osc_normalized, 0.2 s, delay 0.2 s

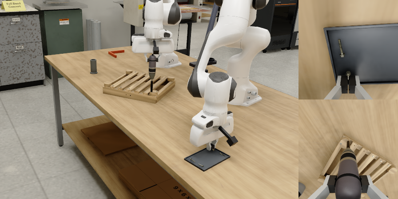R 465 181 227, 1 1 -100, 92 -40 0, 35. L 510 690 20, -1 0 -100, 99 10 -1, 2. Camera 1286 1488 658, -49 -79 -38, -86 52 3

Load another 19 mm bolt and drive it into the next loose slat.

[0.000, 0.000, 0.000, 0.000, 0.000, 0.000, 1.00, -0.029, -0.183, 0.129, -0.171, 0.061, 0.348, 1.00]
